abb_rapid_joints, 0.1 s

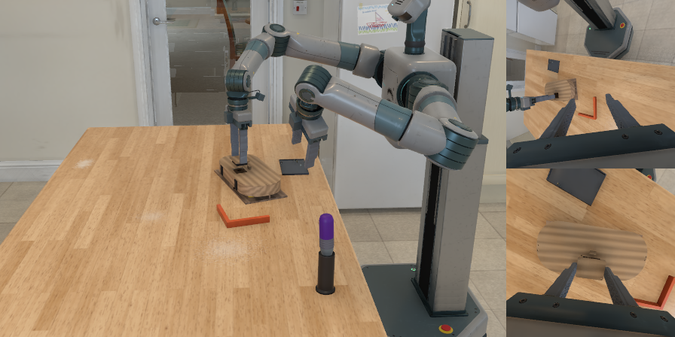R joints 105 7 -110 83 -72 75 -129, 629 38 865, 0 1 -100, -34 94 1, 66. L joints 90 83 -68 101 -54 97 -133, 464 450 1025, 1 -56 -83, -33 78 -53, 73. Torso joints 587. Base. Camera 645 1947 1562, -3 -93 -36, -100 4 -1
T_ROB_R: MoveAbsJ [105.2,7.5,-109.7,82.9,-72.0,74.8,-129.3], vmax, fine, tool0;
T_ROB_R: g_MoveTo 66.4;
T_ROB_L: MoveAbsJ [90.2,83.2,-67.8,101.3,-53.6,97.3,-133.4], vmax, fine, tool0;
T_ROB_L: g_MoveTo 72.9;
Set_torso [586.9];
Set_base [0.0,0.0,0.0];

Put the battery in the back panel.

T_ROB_R: MoveAbsJ [104.3,7.2,-110.3,82.8,-72.9,74.0,-129.2], vmax, fine, tool0;
T_ROB_R: g_MoveTo 59.8;
T_ROB_L: MoveAbsJ [91.3,84.2,-66.6,97.0,-62.3,106.5,-135.6], vmax, fine, tool0;
T_ROB_L: g_MoveTo 68.9;
Set_base [-0.1,-0.1,0.0];
